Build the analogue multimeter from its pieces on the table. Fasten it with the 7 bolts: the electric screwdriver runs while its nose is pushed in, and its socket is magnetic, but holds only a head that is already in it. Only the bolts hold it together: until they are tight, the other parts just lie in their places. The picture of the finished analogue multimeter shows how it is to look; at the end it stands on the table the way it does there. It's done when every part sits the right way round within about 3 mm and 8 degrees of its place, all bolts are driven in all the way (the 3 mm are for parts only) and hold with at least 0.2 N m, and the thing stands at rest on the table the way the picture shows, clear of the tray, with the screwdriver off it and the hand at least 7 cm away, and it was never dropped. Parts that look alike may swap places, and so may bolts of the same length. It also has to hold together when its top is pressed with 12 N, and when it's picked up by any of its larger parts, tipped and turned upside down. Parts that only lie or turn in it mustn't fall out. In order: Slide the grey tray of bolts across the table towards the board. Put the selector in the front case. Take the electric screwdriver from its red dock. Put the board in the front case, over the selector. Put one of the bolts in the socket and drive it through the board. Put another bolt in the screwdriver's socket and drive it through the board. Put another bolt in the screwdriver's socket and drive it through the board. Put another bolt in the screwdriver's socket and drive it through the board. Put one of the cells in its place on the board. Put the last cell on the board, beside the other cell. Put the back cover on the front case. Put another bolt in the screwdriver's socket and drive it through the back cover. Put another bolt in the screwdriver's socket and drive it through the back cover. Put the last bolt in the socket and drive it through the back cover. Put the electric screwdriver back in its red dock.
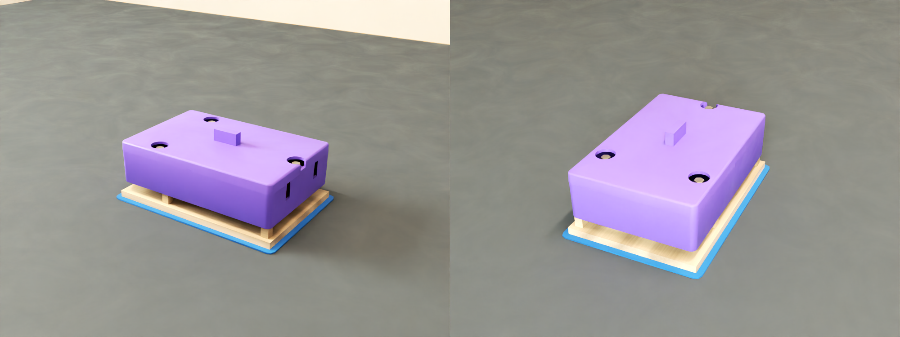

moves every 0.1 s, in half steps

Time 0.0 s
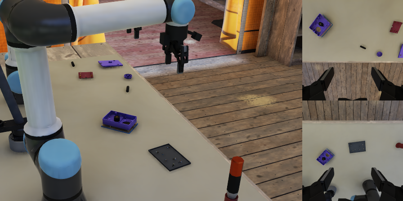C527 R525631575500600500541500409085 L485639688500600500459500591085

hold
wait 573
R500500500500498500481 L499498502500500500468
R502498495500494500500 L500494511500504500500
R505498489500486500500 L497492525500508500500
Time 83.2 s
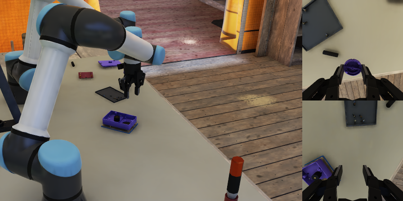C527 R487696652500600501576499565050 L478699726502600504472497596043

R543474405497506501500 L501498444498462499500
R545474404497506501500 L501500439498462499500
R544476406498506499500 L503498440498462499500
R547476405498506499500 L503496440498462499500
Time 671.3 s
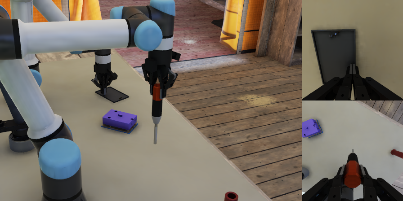C527 R511642547500600501576500434033 L451712689501600499427500432000

L500506500500500500507
hold
L500500500
hold
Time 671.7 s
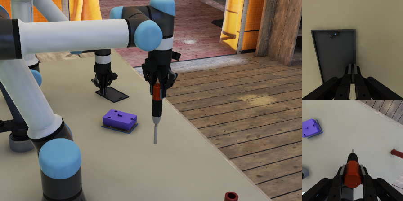C527 R511642547500600501576500434033 L451712689501600499427500432004

hold
hold
hold
hold
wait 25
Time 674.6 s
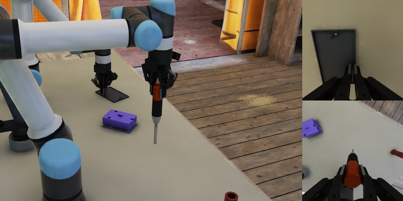C527 R511642547500600501576500434033 L451712689500600499427500432004

hold
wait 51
L500494500
L500486500
L502486501500510500500
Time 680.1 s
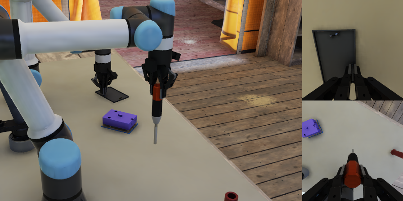C527 R511642547500600501576500434033 L451711689501600499427500432004

L500492500500522500506
L500496500500532500500
L502498501500536500500
L504498502500538500500
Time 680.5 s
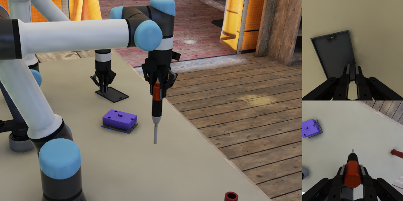C527 R511642547500600501576500434033 L451710689501600499414500449010

L502498501500538500500
L502496501500538500500
L502496501500538500500
L503496503500538500500
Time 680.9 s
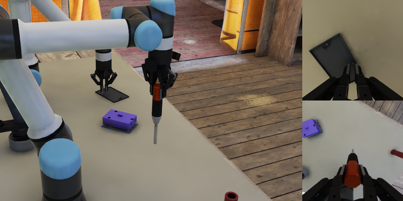C527 R511642547500600501576500434033 L451709690501600499403500475010

L501498503500536500500
L502498501500536500500
L502498501500536500500
L504496502500536500500
